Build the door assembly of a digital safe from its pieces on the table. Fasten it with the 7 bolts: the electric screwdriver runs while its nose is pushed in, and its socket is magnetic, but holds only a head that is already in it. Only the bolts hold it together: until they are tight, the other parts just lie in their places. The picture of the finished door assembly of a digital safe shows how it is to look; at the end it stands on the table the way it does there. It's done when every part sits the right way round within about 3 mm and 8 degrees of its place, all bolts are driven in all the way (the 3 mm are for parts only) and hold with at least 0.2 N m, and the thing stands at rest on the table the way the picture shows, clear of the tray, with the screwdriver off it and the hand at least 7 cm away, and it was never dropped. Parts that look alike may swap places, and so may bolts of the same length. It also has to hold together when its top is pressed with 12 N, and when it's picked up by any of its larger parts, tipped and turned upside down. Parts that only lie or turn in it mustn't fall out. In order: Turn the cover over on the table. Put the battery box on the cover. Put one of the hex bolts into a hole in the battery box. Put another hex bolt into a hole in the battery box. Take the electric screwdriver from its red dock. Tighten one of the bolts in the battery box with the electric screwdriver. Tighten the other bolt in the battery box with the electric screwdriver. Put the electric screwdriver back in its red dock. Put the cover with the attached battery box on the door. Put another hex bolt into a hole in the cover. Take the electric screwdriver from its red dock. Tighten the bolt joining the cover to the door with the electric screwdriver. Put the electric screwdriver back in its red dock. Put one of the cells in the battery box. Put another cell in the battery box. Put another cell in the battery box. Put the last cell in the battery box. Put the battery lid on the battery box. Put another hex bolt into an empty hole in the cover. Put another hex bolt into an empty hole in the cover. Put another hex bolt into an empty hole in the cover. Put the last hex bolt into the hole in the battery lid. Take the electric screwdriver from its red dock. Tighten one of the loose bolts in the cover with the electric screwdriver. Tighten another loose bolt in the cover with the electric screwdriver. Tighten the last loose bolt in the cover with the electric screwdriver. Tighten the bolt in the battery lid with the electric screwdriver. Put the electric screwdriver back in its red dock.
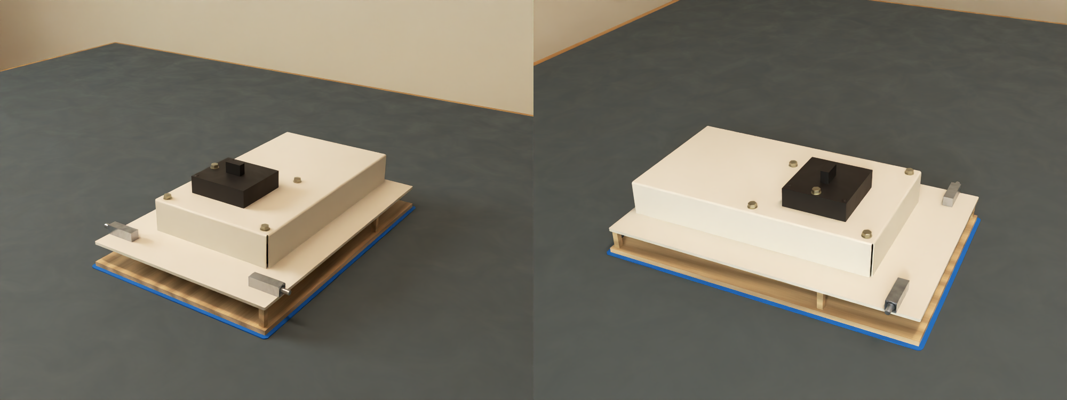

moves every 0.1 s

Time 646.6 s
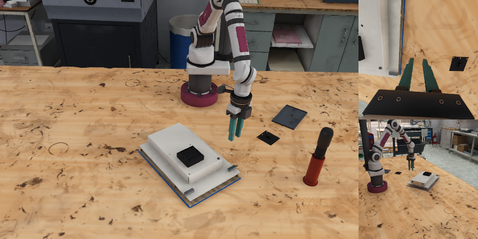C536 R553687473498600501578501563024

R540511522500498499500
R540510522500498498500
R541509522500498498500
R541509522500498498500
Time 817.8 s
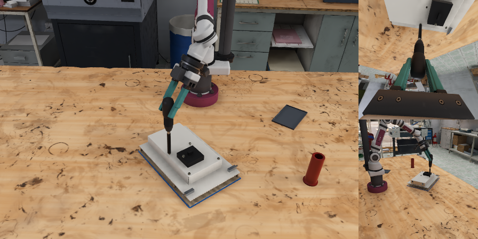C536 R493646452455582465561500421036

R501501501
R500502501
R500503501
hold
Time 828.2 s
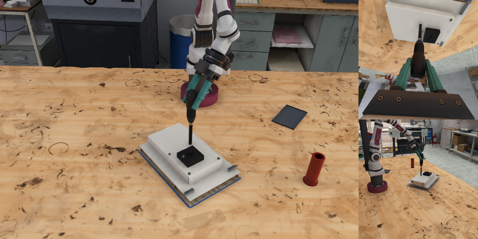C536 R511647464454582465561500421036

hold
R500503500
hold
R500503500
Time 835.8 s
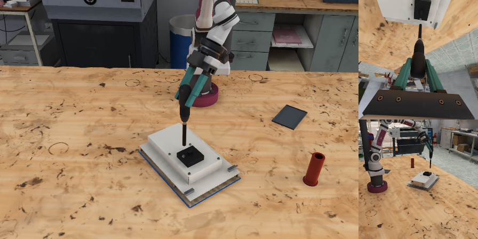C536 R505630443454582465561500421036

R500508501
R500514501
R500518500
R499516500
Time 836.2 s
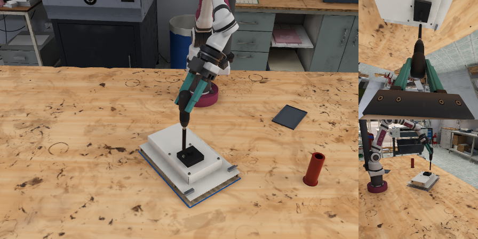C536 R505635443454581465561500421036

R499512500
R500506500
R501502500
R501500501
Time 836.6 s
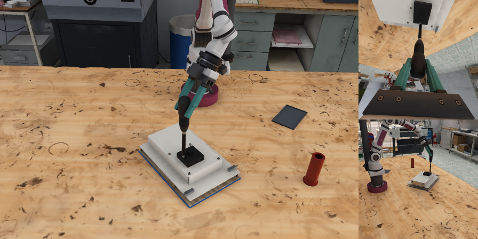C536 R505639443454582465561500421036

hold
R500499500
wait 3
R500500500
R500501500
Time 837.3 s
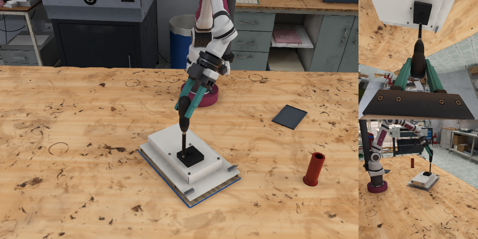C536 R505639443454582465561500421036

R499502500
R499502500
hold
R500502500
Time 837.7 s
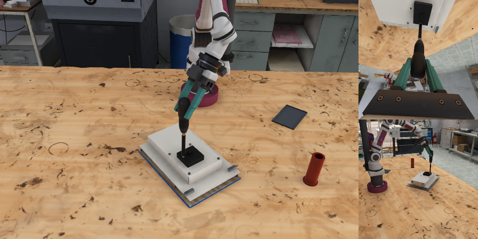C536 R505640443454582465561500421036

R500502500
R500502500
R501502500
hold
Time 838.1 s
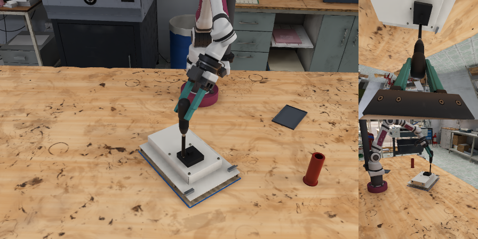C536 R505641443454582465561500421036

R501503500
hold
R500503500
R500503500
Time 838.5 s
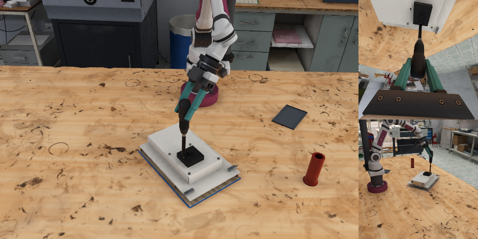C536 R505641443454581465561500421036

hold
R501504500
hold
R500504500
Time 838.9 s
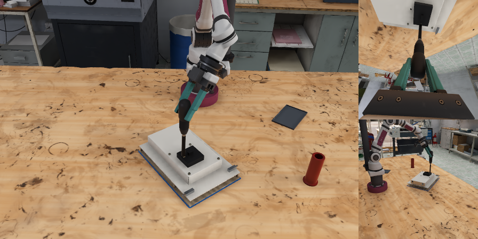C536 R505642443454581465561501421036

hold
R499504500
hold
R500503500
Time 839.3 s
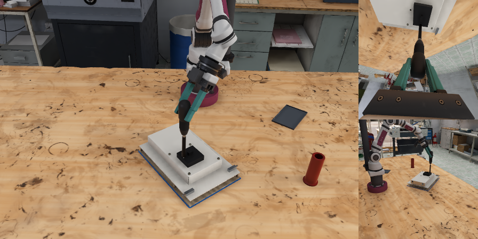C536 R505642443454582465561500421036

R500504500
hold
hold
R499503500
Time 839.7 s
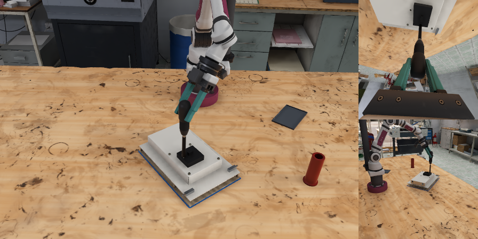C536 R505643443454582465561500421036

hold
R499504500
R500504499
hold
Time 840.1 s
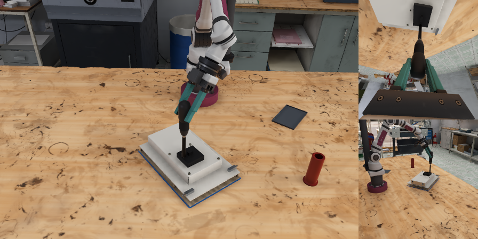C536 R505643443454582465561500421036

hold
R500504500
hold
R500504500
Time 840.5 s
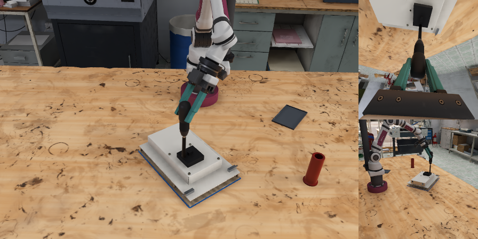C536 R505643443454582465561500421036

hold
R500504500
hold
R500504499
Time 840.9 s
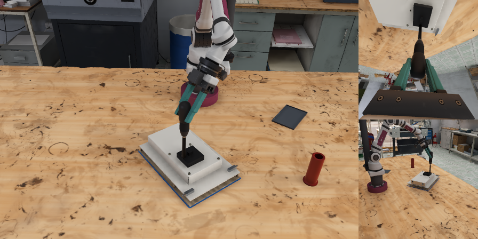C536 R505644443454581465561500421036

hold
hold
hold
hold
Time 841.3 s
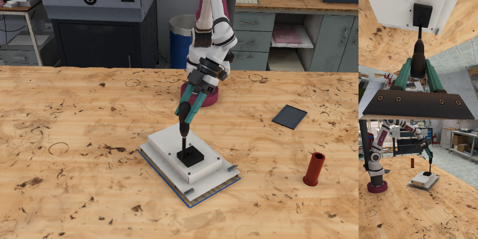C536 R505644443454582465561500421036

hold
hold
hold
R500503500
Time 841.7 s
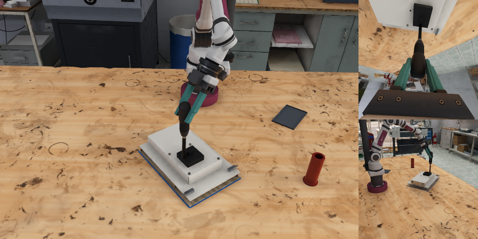C536 R505644443454582465561500421036

hold
hold
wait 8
R500501500
R499496499
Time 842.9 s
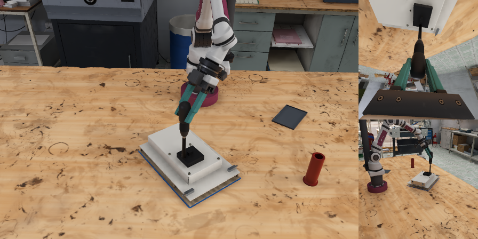C536 R505644443454581465561500421036

R499490499
R500483500
R504477500499499500500
R515479500500497500500
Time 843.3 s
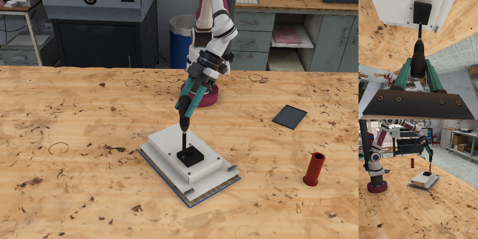C536 R506637443455582464561500421036

R527484499500494501500
R539490498499491501500
R546495497500489500500
R548497497500488499500
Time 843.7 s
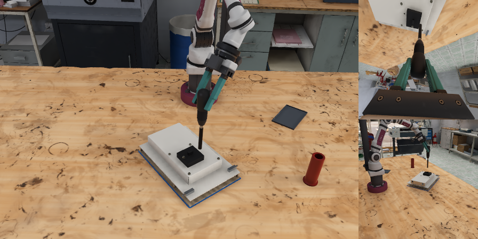C536 R521633442458581459570500429036

R549497497500488499500
R550496497500487500500
R550497497500487500500
R550497496500488499500
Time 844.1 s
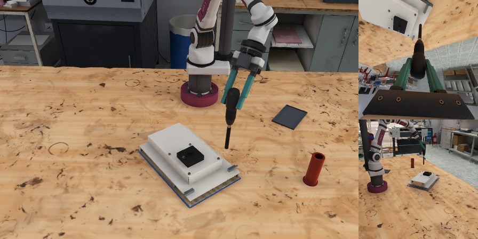C536 R542631441466581452582501442036

R550497495500488499500
R550497495500488500500
R550498496500488500500
R551497497499487499500
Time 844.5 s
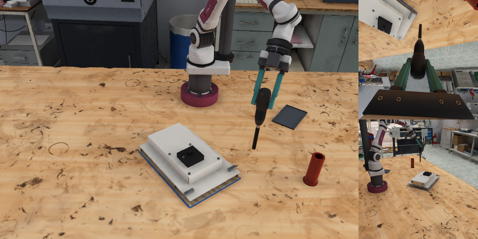C536 R563630438474581448590501457036

R550497498499487499500
R551497499500488500500
R552497499500488500500
R552496497499487499500
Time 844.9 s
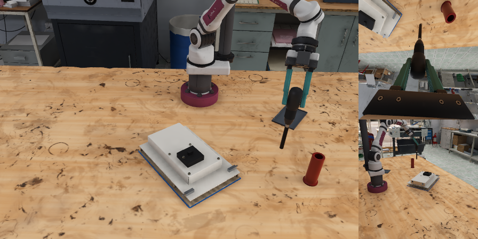C536 R585629438484582444596501473036

R551496496499487499500
R550496497500488499500
R546499498500489499500
R536504498499491500500
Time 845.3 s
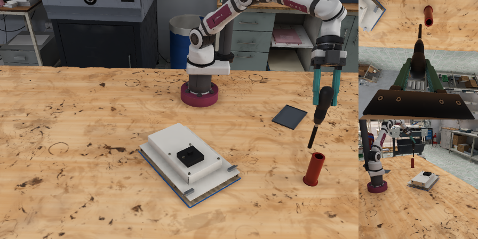C536 R606628437494582443599500490036

R525508497499494500500
R512511498
R504511499500498499500
R501507499
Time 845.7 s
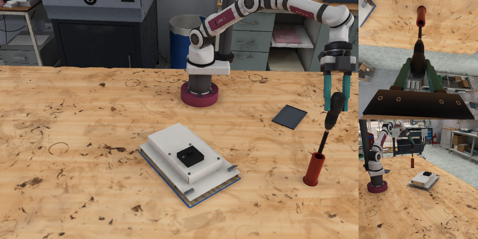C536 R613633436498581442600500496036

R500502499500500500500
hold
hold
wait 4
R500504500
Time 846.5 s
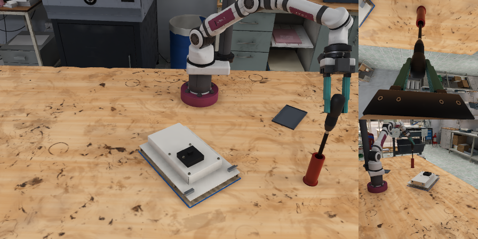C536 R613633435498581442600500496036

R499512500
R499520500
R499526501
R500528501
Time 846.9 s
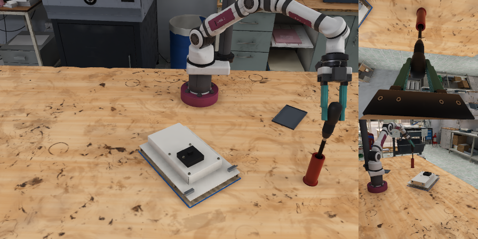C536 R612641435498581442600500496036

R500527501
R501525501
R501524500
R500522500
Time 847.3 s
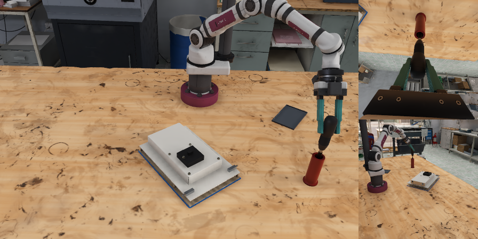C536 R613652435498581442600500496036

R500519500
R500514501
R500510501
R500507501
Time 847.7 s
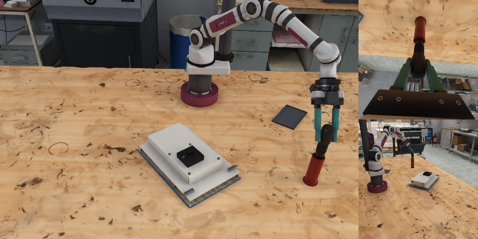C536 R613660435498581442600500496036

R500506500
R500504500
hold
hold
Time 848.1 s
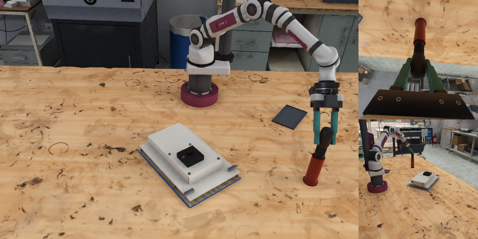C536 R613662435497581442600500496036

hold
hold
R500500500500500500522
hold
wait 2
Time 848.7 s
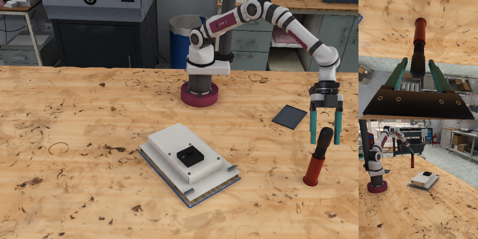C536 R613662435497581442600500496058

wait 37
R500499501
R500494505
R501487509
R501481514
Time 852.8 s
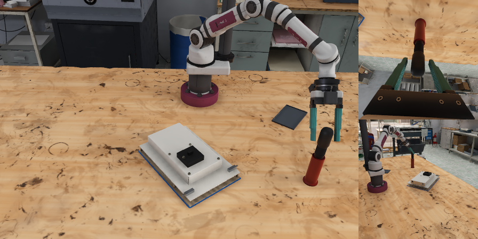C536 R613659437498581442600500496058

R500478516
R500481513
R500487509
R499494504
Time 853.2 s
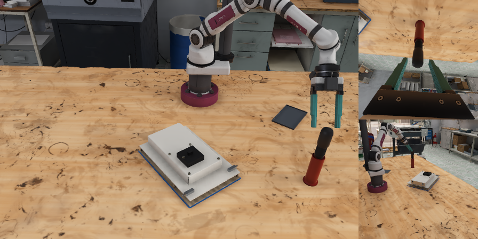C536 R613651443498581442600500496058

R499498501
hold
hold
hold
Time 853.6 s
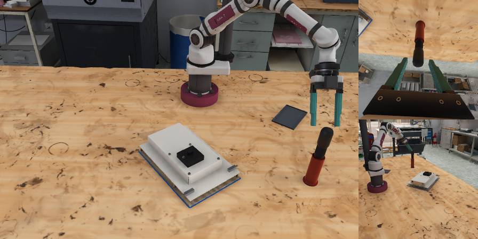C536 R613651443497581442600500496058

hold
hold
hold
hold
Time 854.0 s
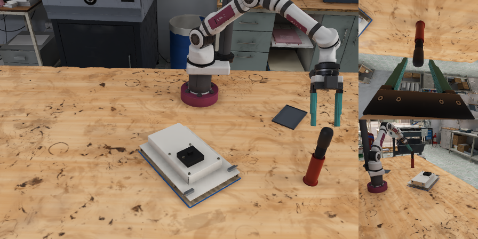C536 R613651443497581442600500496058

done
